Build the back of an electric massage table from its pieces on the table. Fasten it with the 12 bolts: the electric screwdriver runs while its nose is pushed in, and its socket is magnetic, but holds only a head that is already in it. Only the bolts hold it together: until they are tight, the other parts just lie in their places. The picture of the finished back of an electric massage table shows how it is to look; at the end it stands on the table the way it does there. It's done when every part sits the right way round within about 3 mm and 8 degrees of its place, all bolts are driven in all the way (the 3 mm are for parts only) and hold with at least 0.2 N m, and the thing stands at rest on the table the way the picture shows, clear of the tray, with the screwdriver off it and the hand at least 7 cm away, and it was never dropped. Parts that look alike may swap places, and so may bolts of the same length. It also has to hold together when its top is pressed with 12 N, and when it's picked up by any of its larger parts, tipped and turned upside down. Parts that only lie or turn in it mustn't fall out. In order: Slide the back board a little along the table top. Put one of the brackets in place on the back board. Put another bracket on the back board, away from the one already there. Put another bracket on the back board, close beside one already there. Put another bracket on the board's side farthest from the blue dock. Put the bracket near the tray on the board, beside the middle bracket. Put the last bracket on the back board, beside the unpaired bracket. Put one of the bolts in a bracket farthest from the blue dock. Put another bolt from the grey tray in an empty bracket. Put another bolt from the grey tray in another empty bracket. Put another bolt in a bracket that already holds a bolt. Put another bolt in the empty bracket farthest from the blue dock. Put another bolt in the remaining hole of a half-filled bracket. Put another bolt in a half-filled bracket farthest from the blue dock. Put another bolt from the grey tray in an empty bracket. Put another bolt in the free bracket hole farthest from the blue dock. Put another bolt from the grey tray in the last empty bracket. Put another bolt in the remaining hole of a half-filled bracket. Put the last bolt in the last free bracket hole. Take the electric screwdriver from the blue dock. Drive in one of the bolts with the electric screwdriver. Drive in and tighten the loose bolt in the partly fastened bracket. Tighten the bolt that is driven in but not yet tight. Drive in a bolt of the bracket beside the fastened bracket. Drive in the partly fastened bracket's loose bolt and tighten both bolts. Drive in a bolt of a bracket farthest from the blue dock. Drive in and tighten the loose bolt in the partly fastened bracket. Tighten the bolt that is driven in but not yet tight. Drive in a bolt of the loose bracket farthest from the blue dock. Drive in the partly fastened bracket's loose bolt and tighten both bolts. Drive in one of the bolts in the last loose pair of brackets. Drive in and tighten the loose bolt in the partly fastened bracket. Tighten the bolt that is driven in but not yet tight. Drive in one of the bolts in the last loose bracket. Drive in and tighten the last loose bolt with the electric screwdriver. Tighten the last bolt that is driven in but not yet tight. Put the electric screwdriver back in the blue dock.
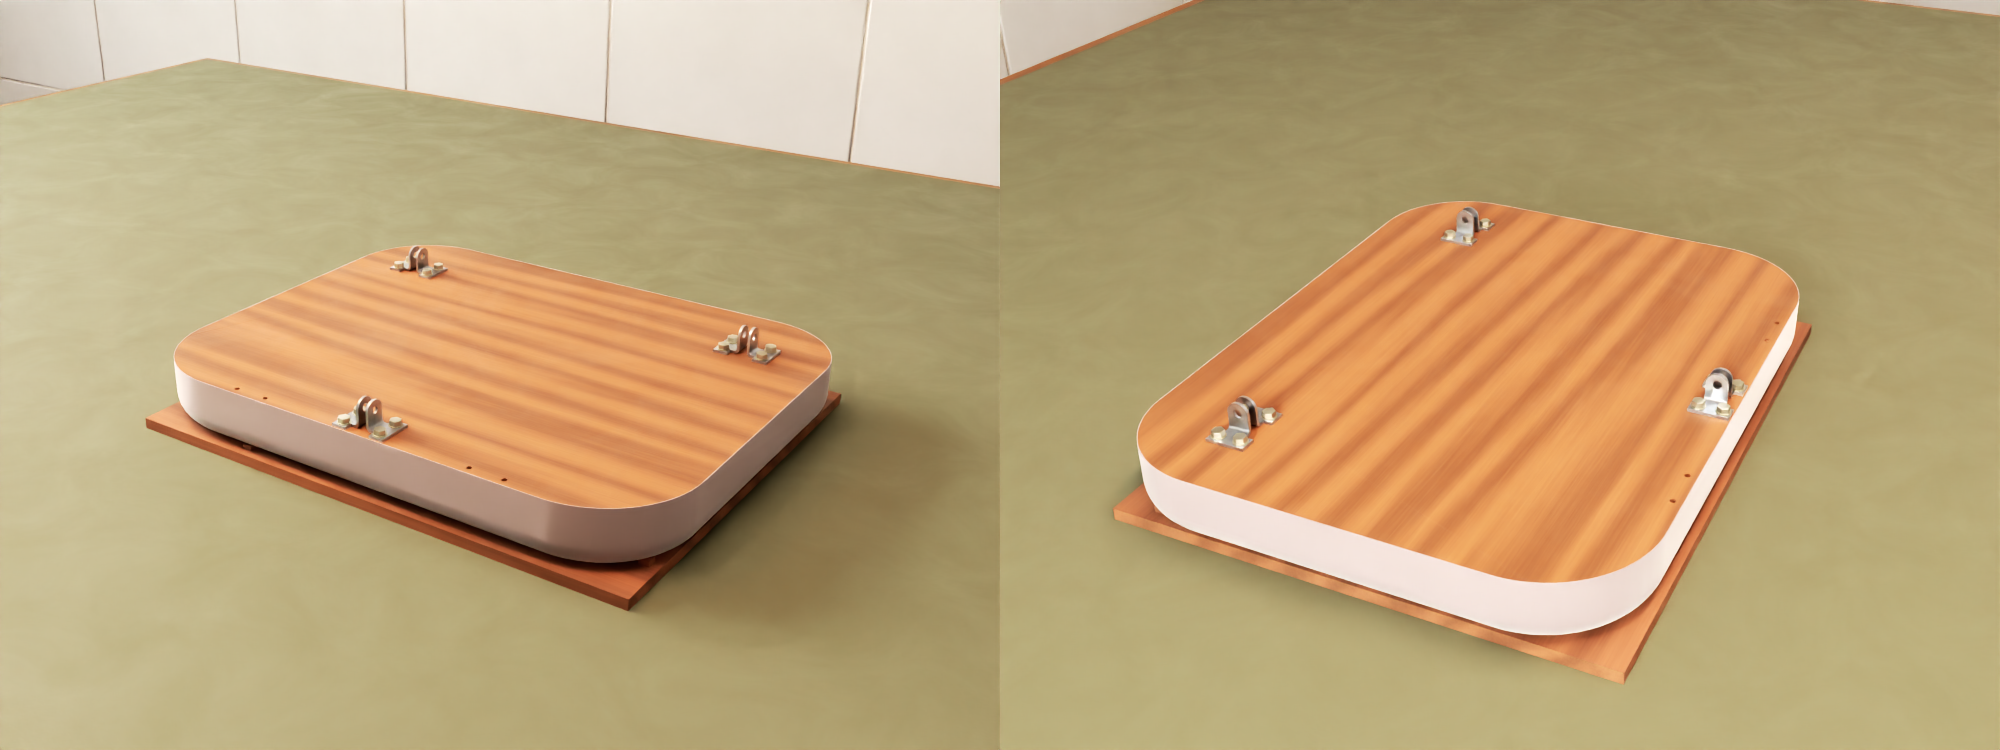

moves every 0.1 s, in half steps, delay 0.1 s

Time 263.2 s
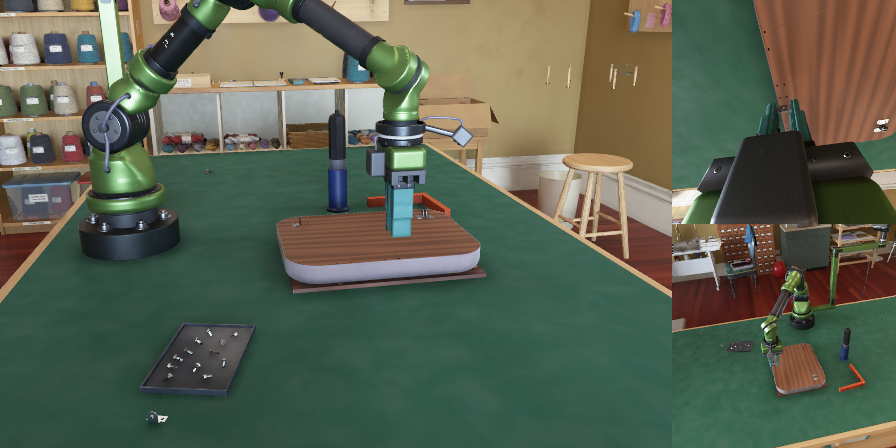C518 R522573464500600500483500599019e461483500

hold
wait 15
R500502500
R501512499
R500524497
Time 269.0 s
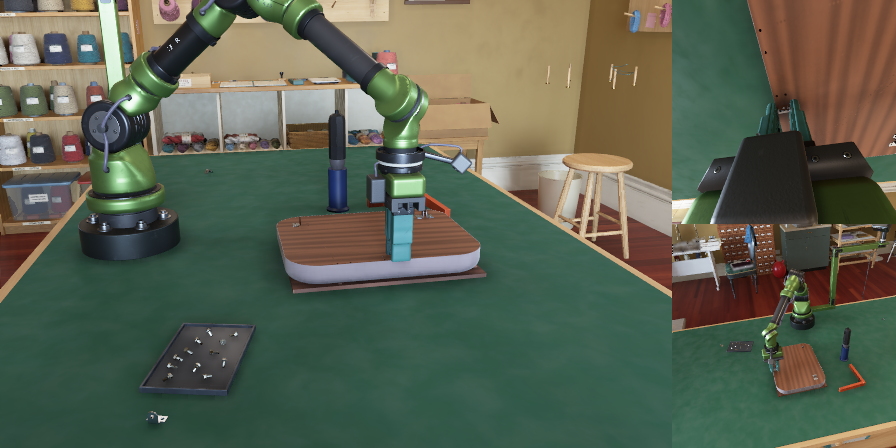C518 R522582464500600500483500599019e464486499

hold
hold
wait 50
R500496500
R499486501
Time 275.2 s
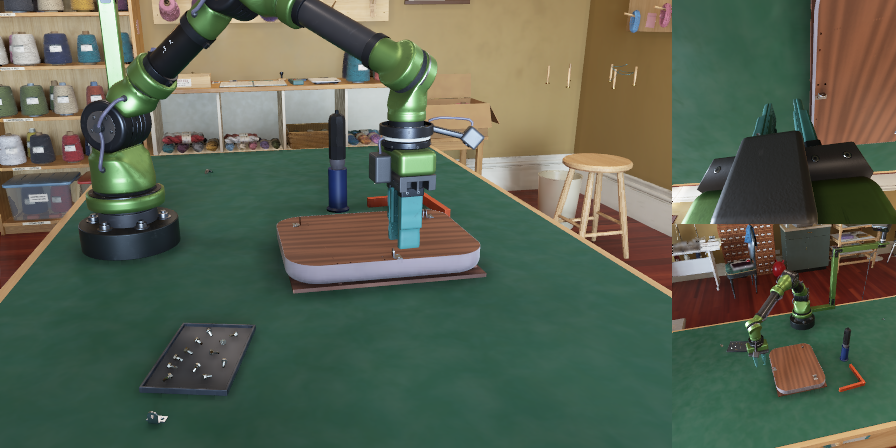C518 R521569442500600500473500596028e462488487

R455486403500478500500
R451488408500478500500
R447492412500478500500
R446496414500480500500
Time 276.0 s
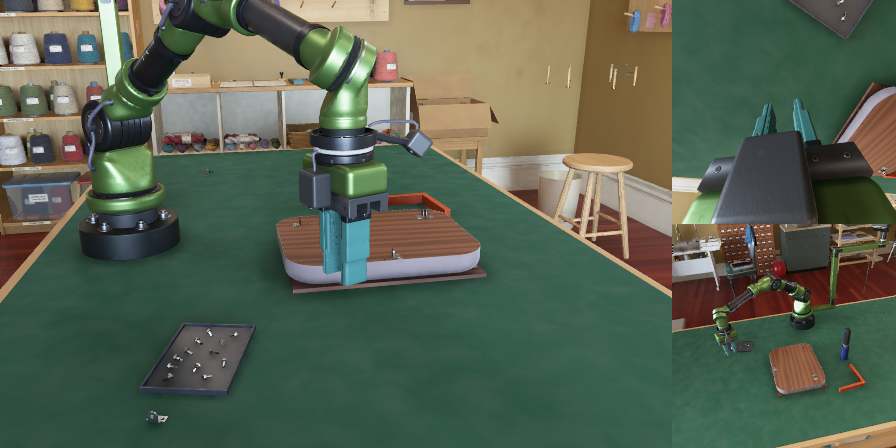C518 R498566404500600501444499583028e453494465

R425502427500478500500e478516464
R421504432500478500500e487522470
R422510438500478500500e492522474
R419516443500480500500e490522475
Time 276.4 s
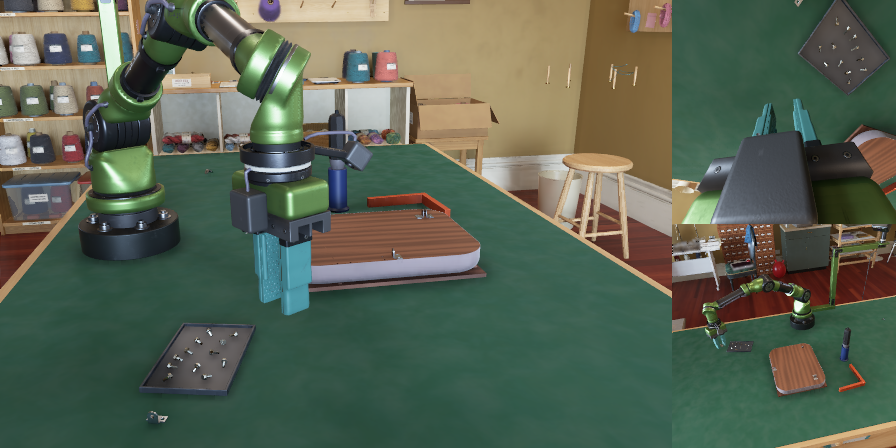C518 R481566389500600500431500573028e449498458

R417522452500480500500e490522478
R419524459500482500500e493520481
R423522466499484501500e493518483
R429522474499488501500e497514489
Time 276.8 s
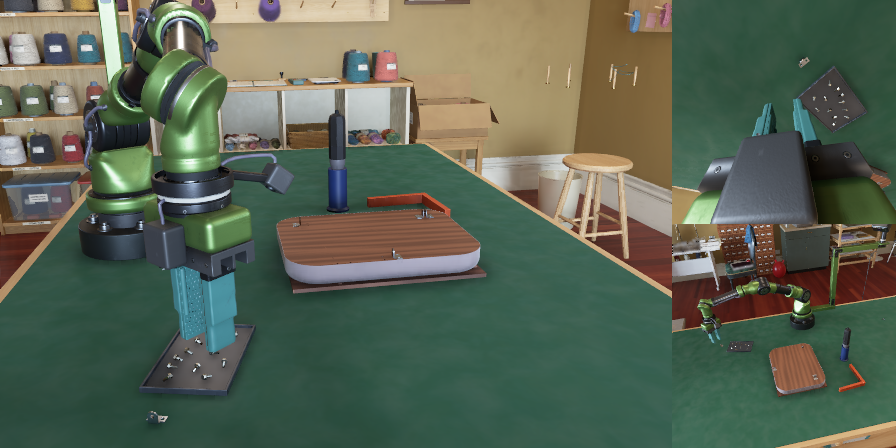C518 R464571379500600501422500562028e447502453

R440522483500492500500e501512493
R453522493500496500500e504512496
R467522497500498500500
R480524501e508510500
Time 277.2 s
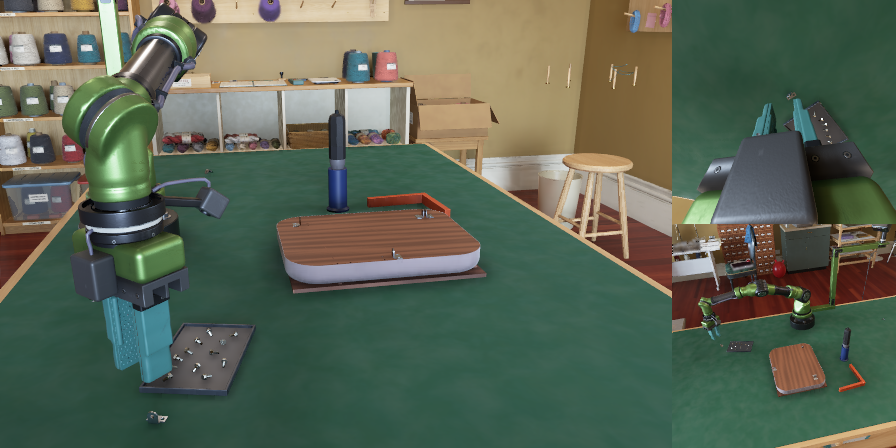C518 R452576376500600500419500558028e447505452

R489518501
R497510500
hold
hold
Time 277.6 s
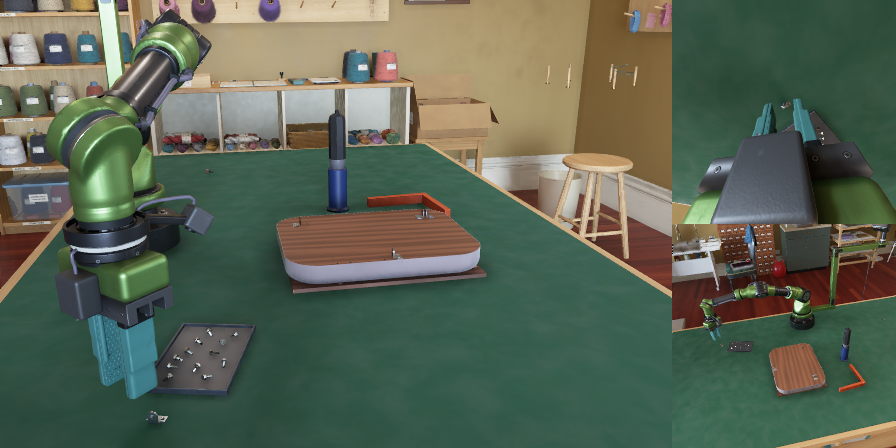C518 R450579376500600500418500558028e448506452

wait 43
R500498500
R500490500
R500480500e507500507
R502476507
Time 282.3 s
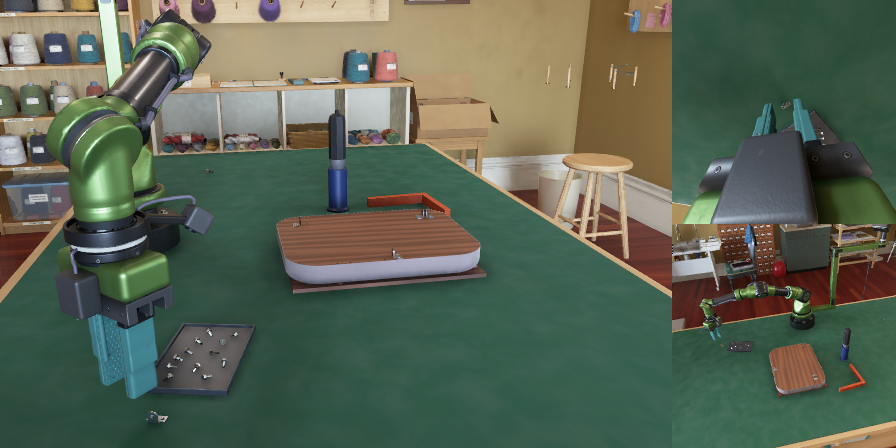C518 R450577376500600500418500558028e449506452

R508480515500494500500
R511500518500478500500
R515520519500460500500e513496512
R514530515500454500500
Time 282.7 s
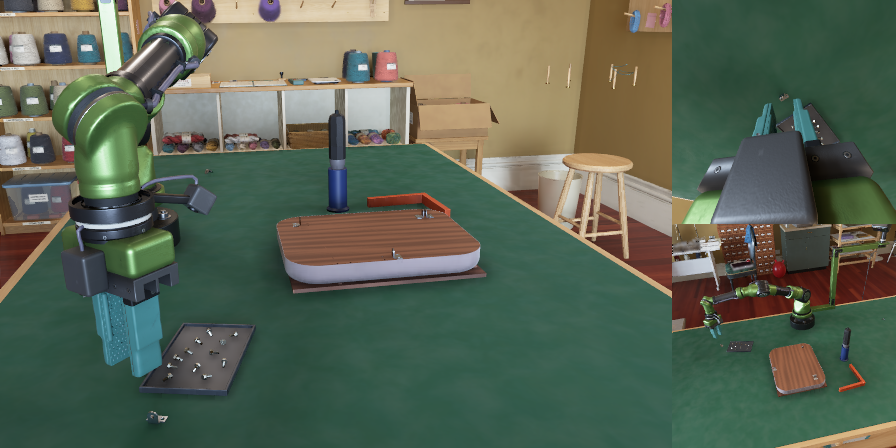C518 R452576379500600500413500549028e451503456

R509530508500456500500
R506530503500466500500
R504530504500478500500
R503528503500488500500
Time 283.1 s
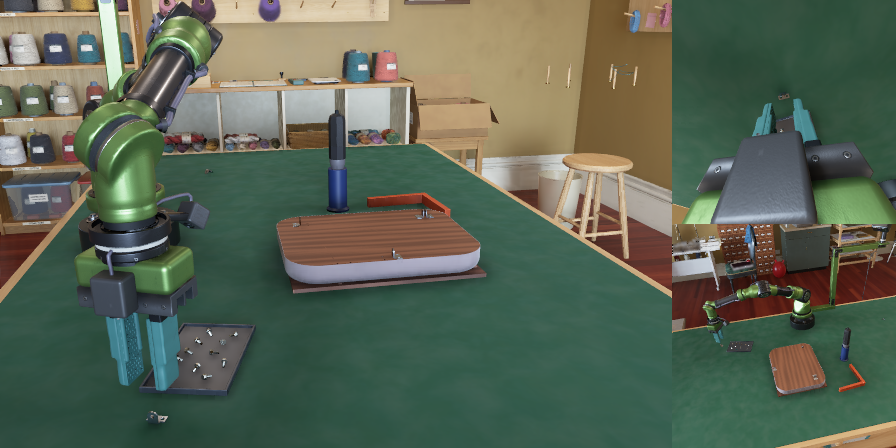C518 R454582380500600500402500522028e452504456

R501522501
R500512500
hold
hold
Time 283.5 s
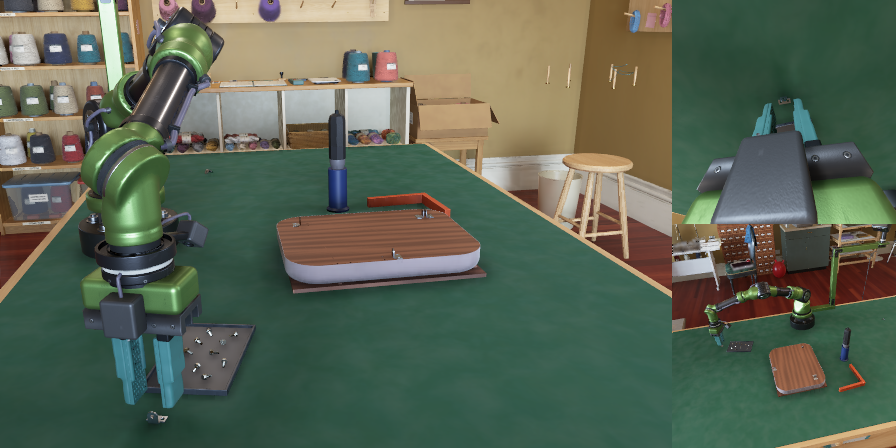C518 R454586381500600500402500518028e452505455

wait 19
R500502500
R500506500
R500512500
R497514500
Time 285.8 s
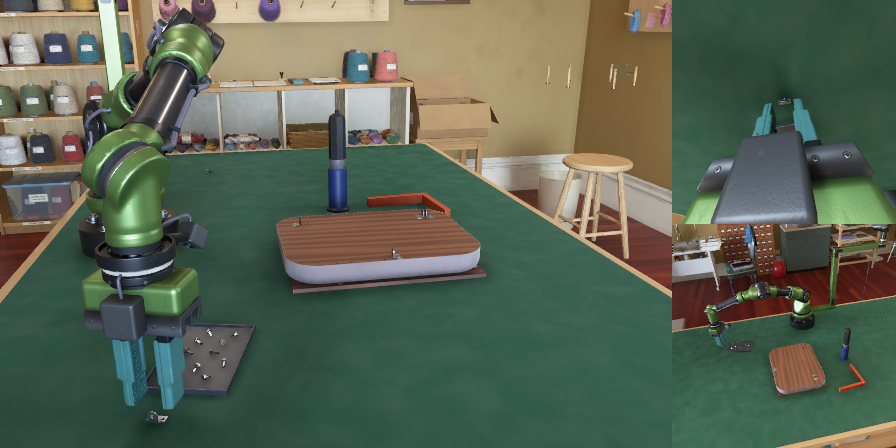C518 R454587381500600500402500518028e452506455

R497512500
R500512500
R500512500
R500512500
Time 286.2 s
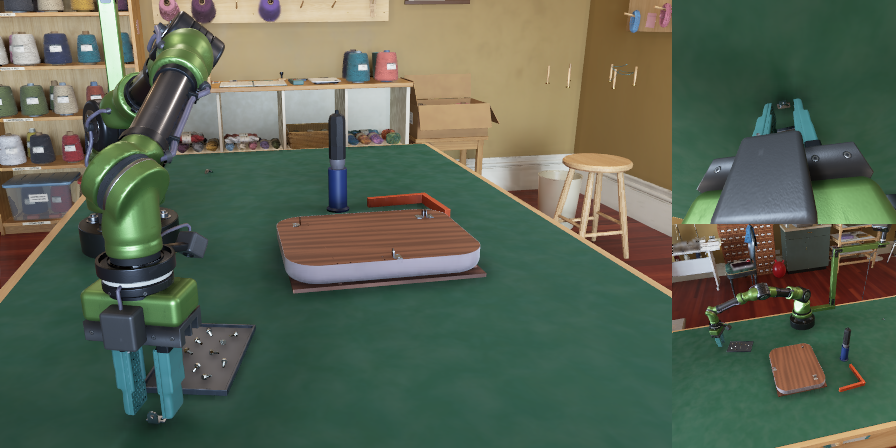C518 R454590381500600500402500518028e452507454

R500510500
R500508500
hold
R500504500
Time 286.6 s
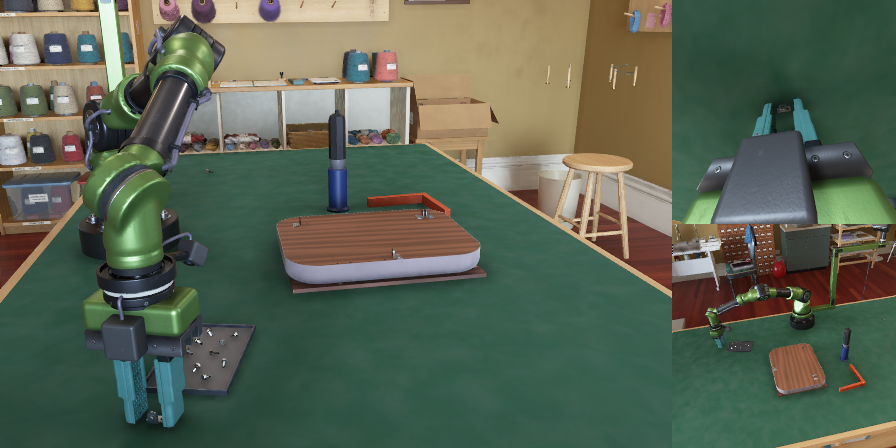C518 R454591381500600500402500518028e452508454

hold
R500504500
hold
R500504500
hold
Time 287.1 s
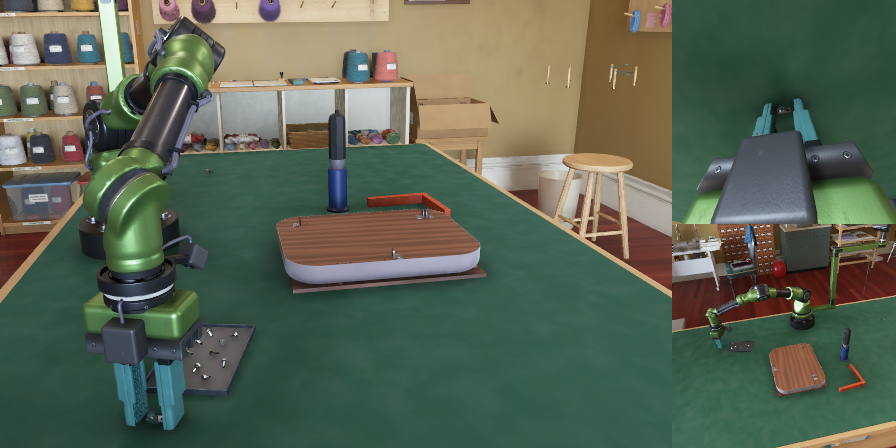C518 R454592381500600500402500518028e452508454

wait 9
R501504501
R501502501500500500494
hold
R501502501500500500494
hold
R500502500500500500494
hold
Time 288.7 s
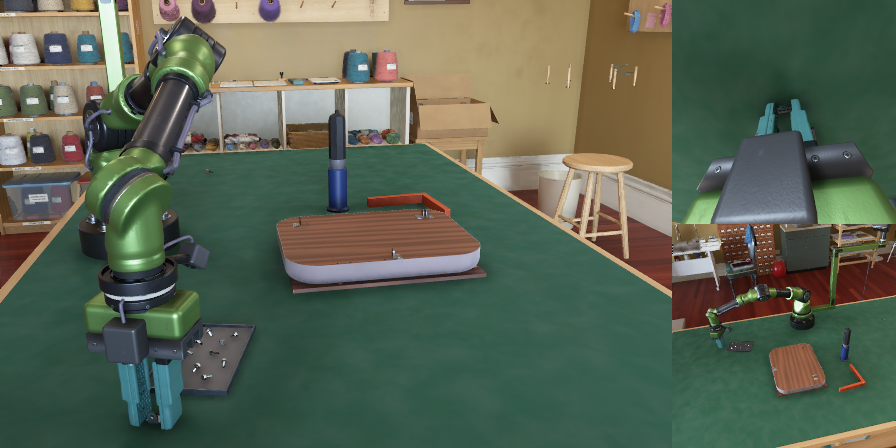C518 R454592381500600500402500519019e453508454

R500502500500500500494
hold
hold
hold
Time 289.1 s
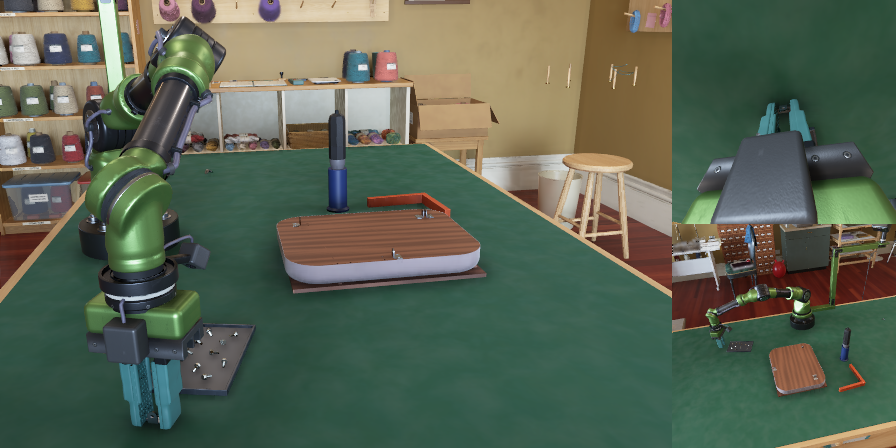C518 R454592381500600500402500519019e453508454

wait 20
R500500500500498500508
R499492499
R500480500
R503462506500494500500
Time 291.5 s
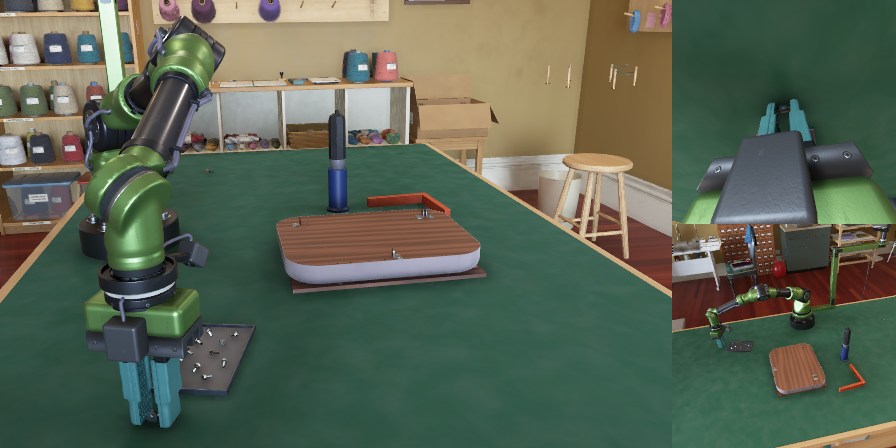C518 R454590381500600500402500518019e452507454

R511450515500484500500
R520442534500470500500
R533442554500458500500
R542448567501452501500
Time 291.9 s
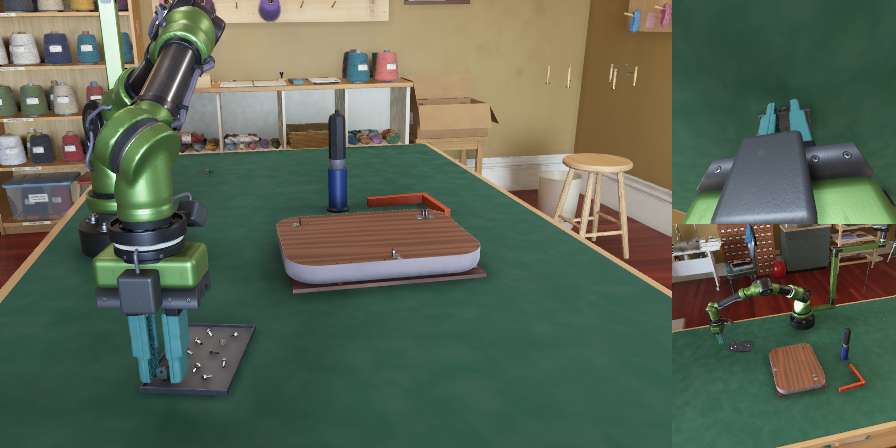C518 R458579388500600499400500497019e453497462

R545456573501452501500
R551460575501452501500
R555464576501452501500e503458562
R558470579501452501500
